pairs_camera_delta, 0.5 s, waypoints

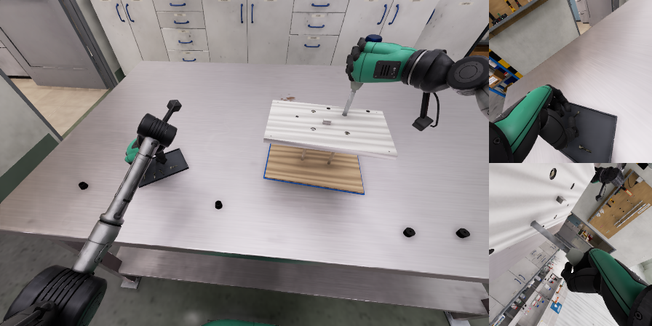R 264 -249 498, 3 -69 73, -99 10 14, 0, tips 35 64 102, 20 38 67, 6 37 67, -9 33 62, -22 32 60. L -273 -5 643, 4 51 86, 96 22 -18, 4, tips 18 -33 107, 18 -61 108, 6 -44 74, -10 -41 66, -21 -39 60. Base. Head 6 39. Camera 490, -2 -66 -75

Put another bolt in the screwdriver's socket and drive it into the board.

R: position x=+0 y=+3 z=+6 rotation rx=+0.2 ry=+0.0 rz=-0.1 thumb thumb_x=+0 thumb_y=+1 thumb_z=-1 index index_x=+0 index_y=+6 index_z=-10 middle middle_x=+0 middle_y=+7 middle_z=-7 ring ring_x=-1 ring_y=+12 ring_z=-4 little little_x=-1 little_y=+10 little_z=-13 | L: position x=+1 y=+9 z=+13 rotation rx=+0.0 ry=-0.6 rz=-0.7 thumb thumb_x=+0 thumb_y=+0 thumb_z=+0 index index_x=+0 index_y=+0 index_z=+0 middle middle_x=+0 middle_y=+0 middle_z=+1 ring ring_x=+0 ring_y=+0 ring_z=-2 little little_x=+0 little_y=+0 little_z=+0 | base forward=+0 left=+0 turn_left=+0.0 | head pan=+0.1 tilt=+0.0
